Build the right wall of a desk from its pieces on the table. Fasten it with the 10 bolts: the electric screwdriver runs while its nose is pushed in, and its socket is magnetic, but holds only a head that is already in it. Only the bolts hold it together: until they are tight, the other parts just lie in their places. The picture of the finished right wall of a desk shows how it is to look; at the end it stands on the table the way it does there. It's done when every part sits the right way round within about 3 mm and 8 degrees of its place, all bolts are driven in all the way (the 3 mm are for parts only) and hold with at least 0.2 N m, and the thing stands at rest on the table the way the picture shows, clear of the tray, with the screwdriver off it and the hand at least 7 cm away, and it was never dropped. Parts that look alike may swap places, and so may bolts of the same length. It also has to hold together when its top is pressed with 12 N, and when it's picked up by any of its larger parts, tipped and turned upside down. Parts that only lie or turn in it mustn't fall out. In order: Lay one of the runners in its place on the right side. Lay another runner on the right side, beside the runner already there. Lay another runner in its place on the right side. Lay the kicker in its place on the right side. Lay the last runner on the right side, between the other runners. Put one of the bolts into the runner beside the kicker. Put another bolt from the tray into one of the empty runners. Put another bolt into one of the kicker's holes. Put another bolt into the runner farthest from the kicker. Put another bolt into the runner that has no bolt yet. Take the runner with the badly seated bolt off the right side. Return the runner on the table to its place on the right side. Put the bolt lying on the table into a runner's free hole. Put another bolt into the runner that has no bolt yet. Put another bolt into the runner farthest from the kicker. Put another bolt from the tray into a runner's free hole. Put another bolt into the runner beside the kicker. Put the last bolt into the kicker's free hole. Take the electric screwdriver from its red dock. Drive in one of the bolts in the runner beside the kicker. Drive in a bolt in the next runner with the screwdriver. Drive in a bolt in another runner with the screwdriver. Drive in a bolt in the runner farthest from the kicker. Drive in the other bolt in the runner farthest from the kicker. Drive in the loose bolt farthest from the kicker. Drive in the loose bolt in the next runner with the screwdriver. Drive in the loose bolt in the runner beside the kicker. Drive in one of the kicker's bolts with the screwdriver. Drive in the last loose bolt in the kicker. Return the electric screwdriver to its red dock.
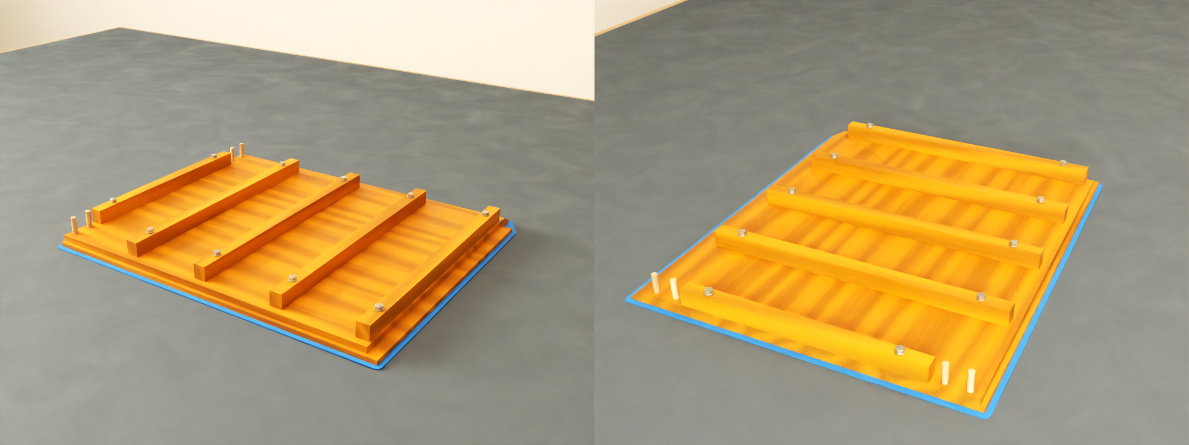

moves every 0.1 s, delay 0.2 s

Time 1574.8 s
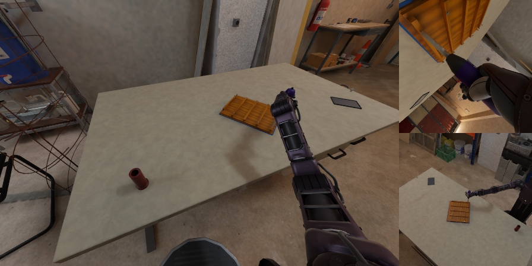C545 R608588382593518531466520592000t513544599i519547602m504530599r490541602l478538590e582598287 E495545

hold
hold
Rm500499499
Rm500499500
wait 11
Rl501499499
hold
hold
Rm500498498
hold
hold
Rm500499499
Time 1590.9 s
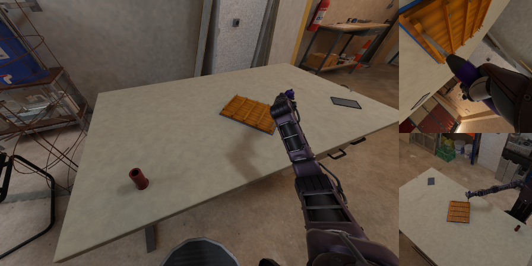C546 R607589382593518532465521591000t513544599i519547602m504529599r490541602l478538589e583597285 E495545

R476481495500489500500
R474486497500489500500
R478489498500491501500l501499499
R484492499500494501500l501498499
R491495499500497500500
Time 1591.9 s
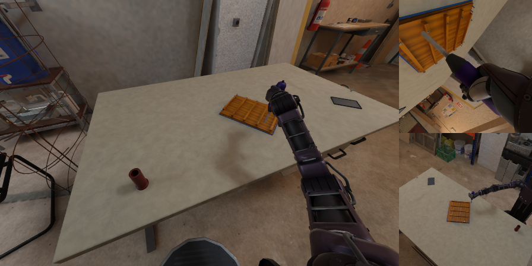C546 R592579381583517552445521581000t513544599i519547602m504529598r490541602l478538589e586595284 E495545

Rm500499499 B501496500
B503488500
Rl501500500 B506477500
B509467500
B512458500
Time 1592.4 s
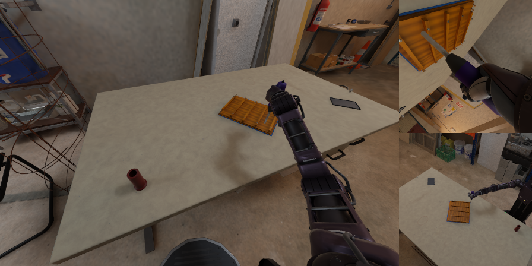C545 R593579381584517552445521581000t513544599i519547602m504529598r490541602l478538589e587595285 E495545

Rl501499499 B514451500
Rl501498499 B515446500
R499499499 B516443500
B517441500
B517441500
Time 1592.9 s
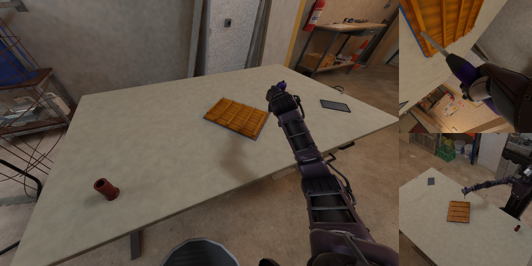C546 R593579381584517552445521581000t513544599i519547602m504529598r490541602l478538589e586595284 E495545

B516443500
B515447500
Rl500499500 B513453500
Rm500499500 B511460501
B508469501
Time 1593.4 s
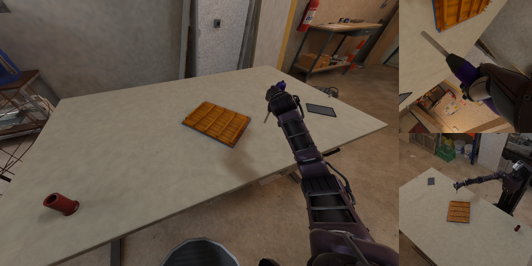C546 R592579381583517552445521581000t513544599i519547602m504529598r490541602l478538589e585595284 E495545

Rl501499500 B506478500
B503489499
B506499500
B518506502
Rl501499499 B533510503
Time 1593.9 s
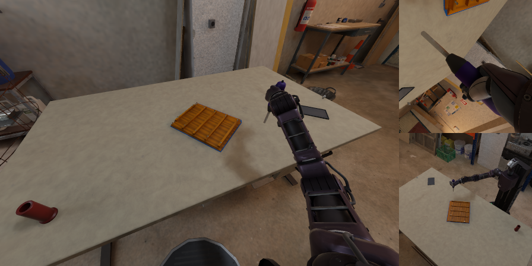C545 R592579381583517553445521581000t513544599i519547602m504529599r490541602l478538590e585596285 E495545

B543512503
B545513504
Rm500498499 B540511503
Rl501499500 B526507502
B510503501
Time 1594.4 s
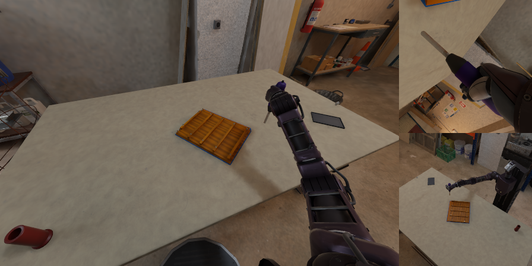C546 R592580381584517552445521581000t513544599i519547602m504529599r490541602l478538589e587595282 E495545

hold
hold
hold
hold
Rl502499499
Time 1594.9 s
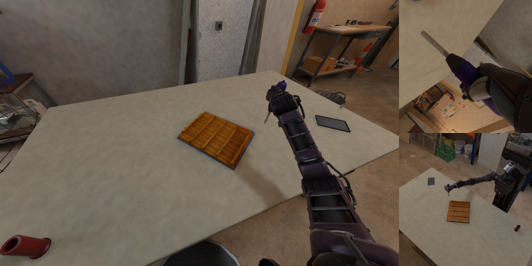C545 R592579381584517552445521581000t513544599i519547602m504529599r490541602l478538590e586595285 E495545

hold
hold
Rl501498499
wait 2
R498498498l501500500
R496499497500499500500
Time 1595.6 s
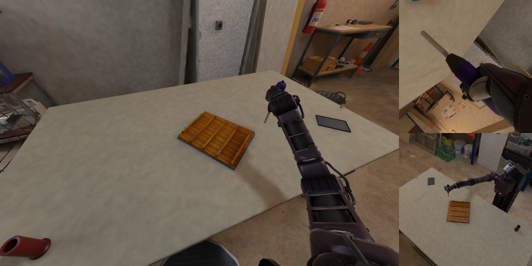C546 R592579381584517552445521581000t513544599i519547602m504529599r490541602l479537589e586595284 E495545

R492499495500497501500
R486500493500494501500l500499500
R480501492499492501500
R474502491499490501500
R471503490500489501500
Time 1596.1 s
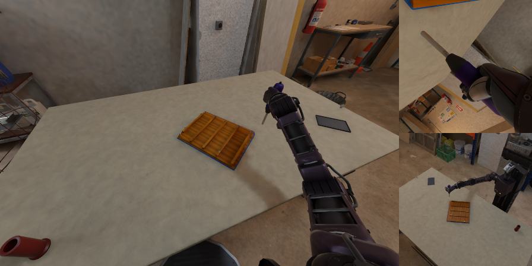C546 R585580379578518560437521575000t513544599i519547602m504529599r490541602l478538590e587597282 E495545

R474505491500490500500
R480505492499491500500
R486504494499494500500
R491502496500496501500
R495500498
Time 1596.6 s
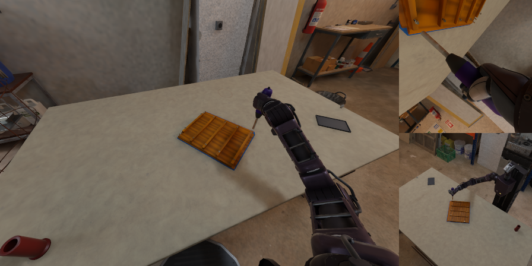C546 R574583376568518572426521564000t513544599i519547602m504529599r490541602l478538590e589599279 E495545

hold
hold
R499498499499500500500
hold
hold
hold
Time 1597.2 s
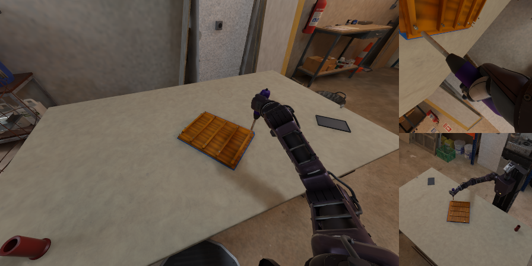C546 R573583376567518572426521563000t513544599i519547602m504529599r490541602l478538589e589599278 E495545

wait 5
Rl502499499
hold
hold
hold
Rm500498498l500498500
hold
Rl500499500
Rl501500500
hold
hold
Rm500499500l501499499
hold
Rl501498499
Rm500498499
hold
Rm500498498l501500500
hold
hold
Rl501498499
hold
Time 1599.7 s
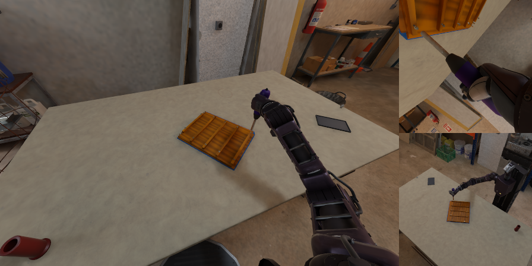C546 R573583376567518572426521563000t513544599i519547602m504529598r490541602l478538589e589599278 E495545

hold
Rl501500500
hold
hold
Rm500499500l501499499
hold
Rl500498499
Rm500498499
Rl500499500
Rm500498498
hold
hold
hold
hold
hold
hold
hold
Rm500499500
Rl501499500
hold
Rm500498499
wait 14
R499500499
R499502499
R500504499l502499499
R500504499500500500500
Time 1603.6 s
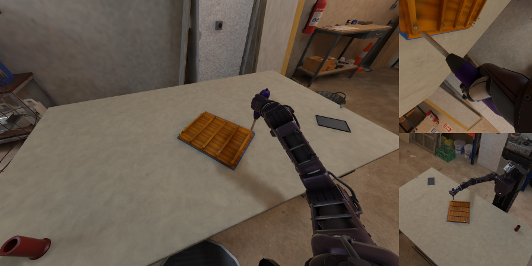C546 R573584376567518572426521563000t513544599i519547602m504529599r490541602l478538590e589599278 E495545

R499504499
R499504499l501498499
R499504498
R499504498m500498498
R499504499l500499500
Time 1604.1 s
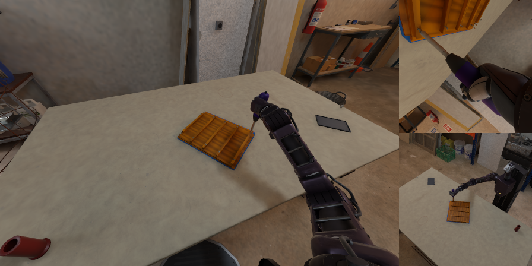C546 R574587376567518572426521564000t513544599i519547602m504529599r490541602l479537589e589600277 E495545

R499505499l500500501
R499505500
hold
Rl502499499
Rm500499500
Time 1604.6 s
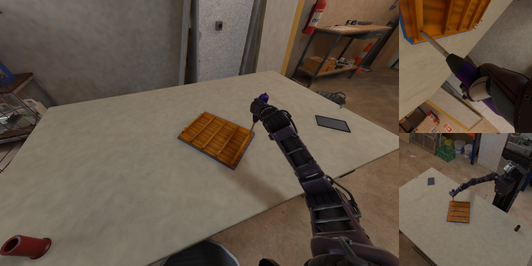C545 R574588376567518572426521564000t513544599i519546602m504529598r490541602l477539590e589601277 E495545

R499503499l503499499
R499504500l502499499
Rm500498499l502498499
hold
R499503499
R499504499
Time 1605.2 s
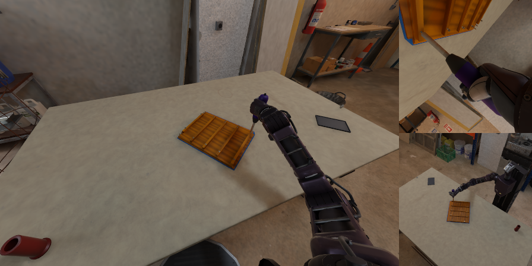C545 R574589376567518572426520564000t513544599i519546602m504529599r490541602l478538589e588601277 E495545

Rm500498498
Rl501499500
hold
R499504500
Rl502499499
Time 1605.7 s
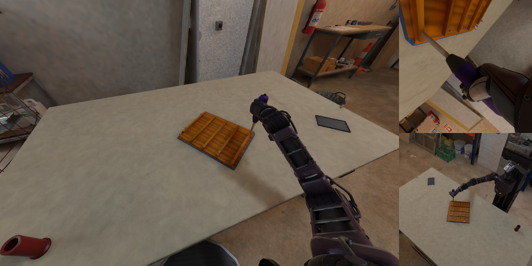C545 R574589376567518572425520563000t513544599i519546602m504529598r490541602l478538590e589601277 E495545

hold
Rm500499499
hold
Re515485498
hold
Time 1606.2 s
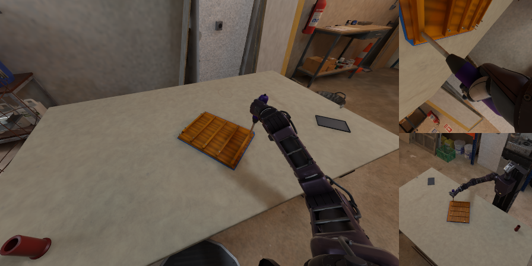C545 R574589376567518572425520563000t513544599i519546602m504529598r490541602l478538589e589601277 E495545

hold
hold
hold
hold
hold
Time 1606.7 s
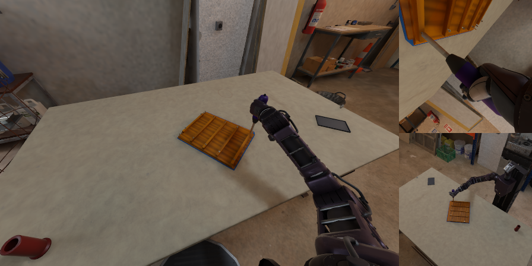C545 R574589376567518572425520563000t513544599i519546602m504529598r490541602l478538589e592597276 E495545

Rl501499500
Rm500499500
hold
hold
hold
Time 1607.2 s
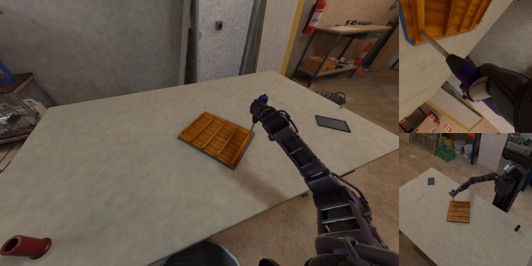C545 R574589376567518572425520563000t513544599i519546602m504529599r490541602l478538590e592597276 E495545

hold
hold
hold
hold
R499503500
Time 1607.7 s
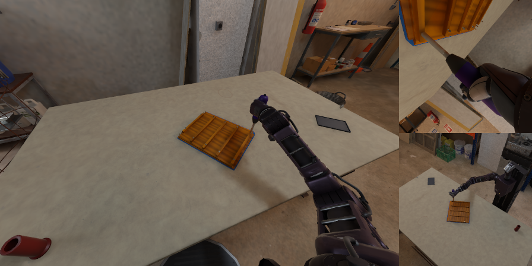C545 R574589376567518572425521563000t513544599i519546602m504529599r490541602l478538590e592597276 E495545

R499504500
hold
R499504500
hold
Rl502499499
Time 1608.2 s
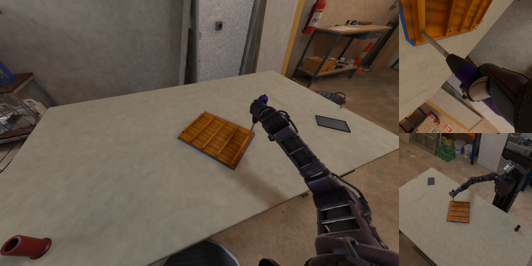C545 R574590376567518572425520563000t513544599i519546602m504529599r490541602l478538590e592598276 E495545

R499504499
hold
R499504500
hold
Rm500498499
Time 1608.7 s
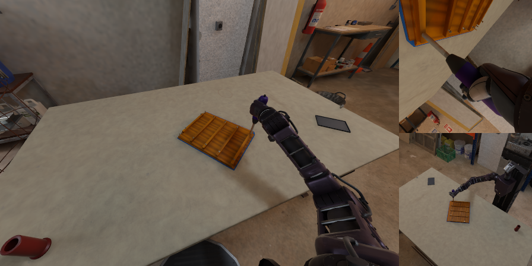C545 R574590376567518572425520564000t513544599i519546602m504529599r490541602l478538589e592598276 E495545

hold
R499504500
hold
hold
hold
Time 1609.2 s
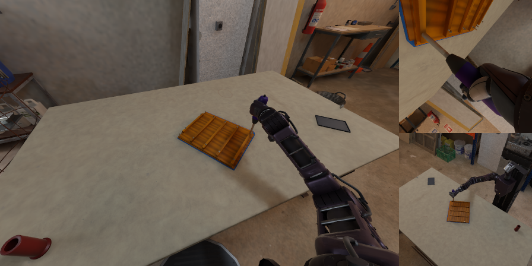C545 R574590376567518572425520563000t513544599i519546602m504529599r490541602l478538589e592598276 E495545

hold
R499504500
hold
hold
hold
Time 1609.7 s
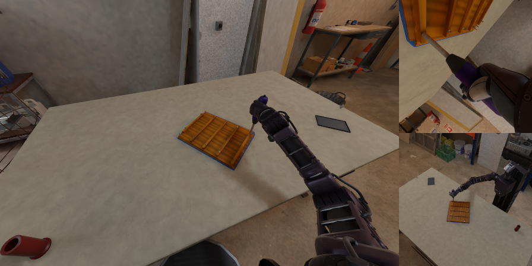C545 R574590376567518572425520563000t513544599i519546602m504529599r490541602l478538589e592598276 E495545

R499504500l501499500
hold
hold
R499504500
hold
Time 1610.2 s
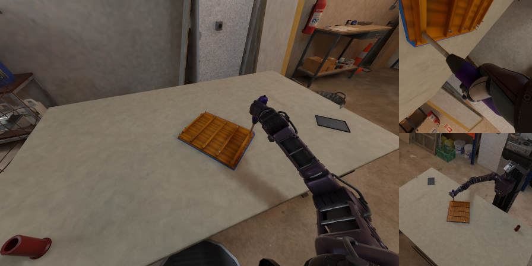C545 R574591376567518572425520563000t513544599i519546602m504529599r490541602l478538590e592598276 E495545

hold
R499504499
R499504499
hold
hold
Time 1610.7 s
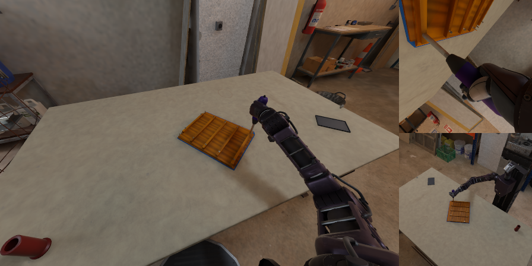C545 R574591376566518572425520563000t513544599i519546602m504529599r490541602l478538590e592598276 E495545

R499504500
hold
hold
hold
hold
R499505500
hold
R499504500
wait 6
Rl502499499
Re511488499
hold
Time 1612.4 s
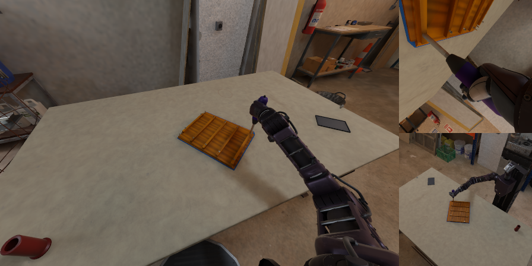C545 R574591376567519572425520563000t513544599i519546602m504529599r490541602l478538589e592598276 E495545

hold
hold
hold
hold
hold
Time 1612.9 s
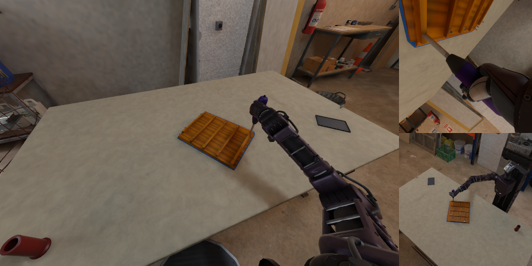C545 R574591376567518572425520563000t513544599i519546602m504529599r490541602l478538589e595594276 E495545

hold
hold
Rm500498498
hold
hold
hold
Rl501499500
hold
hold
Rm500499499
Rl502499500
hold
hold
Rm500499500l502499499
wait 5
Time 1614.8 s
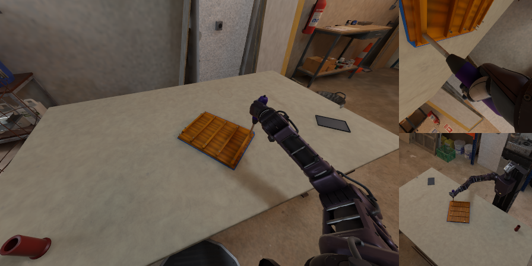C545 R574591376567518572425520563000t513544599i519546602m504529599r490541602l478538589e595594276 E495545

hold
hold
hold
hold
hold
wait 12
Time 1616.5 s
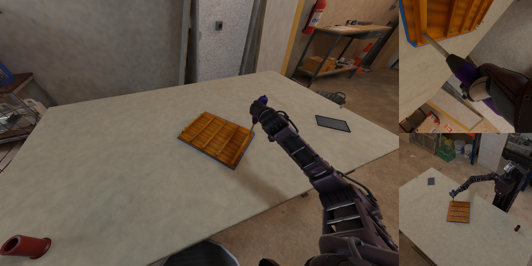C545 R574591376567518572425520563000t513544599i519546602m504529599r490541602l478538589e595594276 E495545

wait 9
R499503500
R499499500
R497495501
R492491504
R486487508
R478482513l501498499
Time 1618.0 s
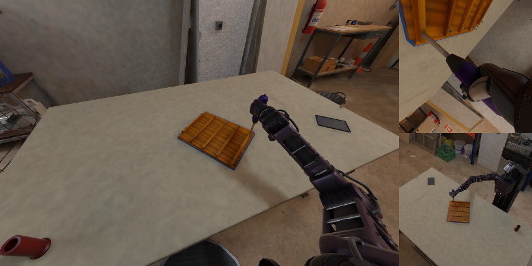C545 R573589376567519572426521563000t513544599i519546602m504529599r490541602l478538589e594594278 E495545

R474487516501500500500
R474493516
R478497513m500498499l501499500
R485499508
R491499503
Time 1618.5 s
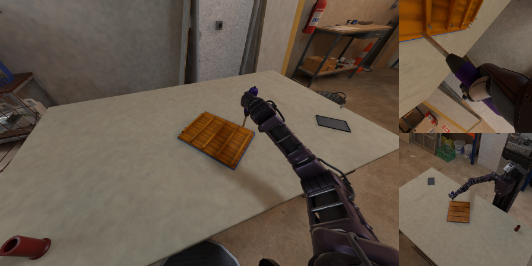C546 R562584384567517572426521564000t513544599i519546602m504529599r490541602l478538589e583594288 E495545

hold
hold
hold
hold
hold
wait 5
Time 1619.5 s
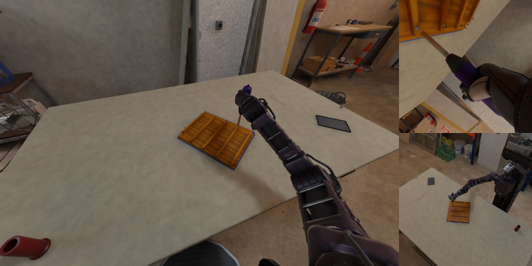C546 R559585386567517572426521563000t513544599i519546602m504529599r490541602l478538590e581594289 E495545

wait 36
R499500499
R499502499
R499504499
R499504499
R499504498
R499504498
R499504499
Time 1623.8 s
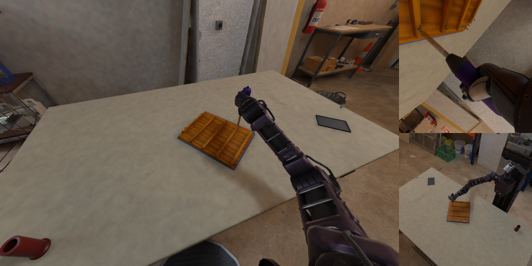C546 R559587386567517572426521564000t513544599i519546602m504529599r490541602l478538590e581595289 E495545

R499504499
R499505499
hold
R499504500
hold
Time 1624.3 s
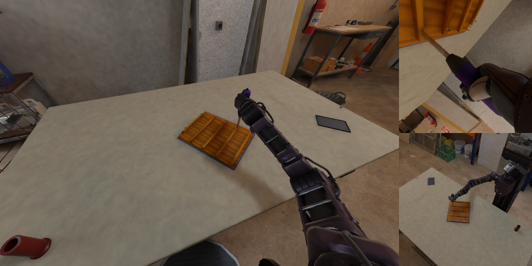C545 R559588386567517573426520564000t513544599i519546602m504529599r490541602l478538590e581596289 E495545

R499504499
R499504499
hold
R499504500l502499499
hold
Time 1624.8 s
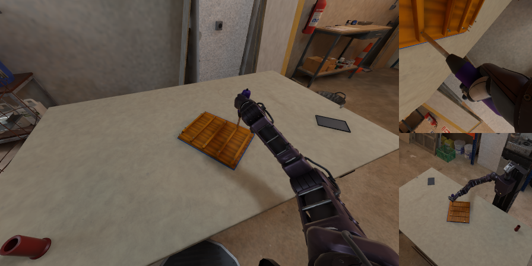C545 R559589386567518573425520563000t513544599i519546602m504529599r490541602l478538590e581596289 E495545

R499504500
R499505499l502498499
hold
hold
R499504500l501499500
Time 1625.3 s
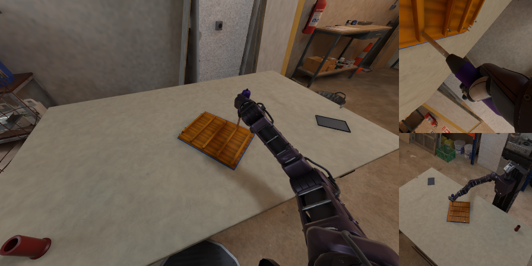C545 R559589386567518573425520563000t513544599i519546602m504529599r490541602l478538589e581596288 E495545

hold
Rl501500500
hold
hold
hold
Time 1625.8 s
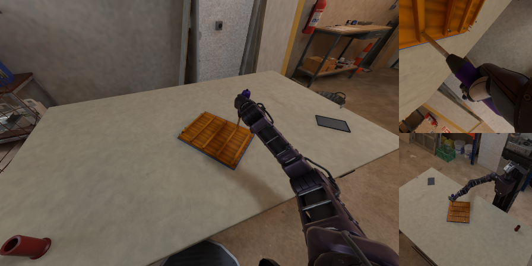C545 R559589386567518572425520563000t513544599i519546602m504529599r490541602l478538590e581596288 E495545

Rl501498499
hold
hold
Rl501500500
hold
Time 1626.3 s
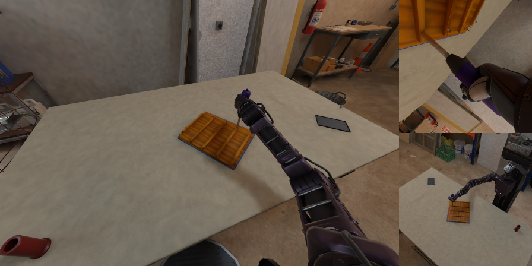C545 R559589386567518572425520563000t513544599i519546602m504529599r490541602l478537589e581596288 E495545

hold
hold
hold
Rl502499499
hold
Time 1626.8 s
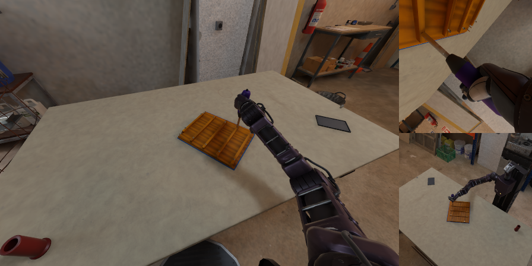C545 R559589386567518572425520564000t513544599i519546602m504529599r490541602l478538589e581596288 E495545

hold
Rl501498500
Rl501499500
hold
hold
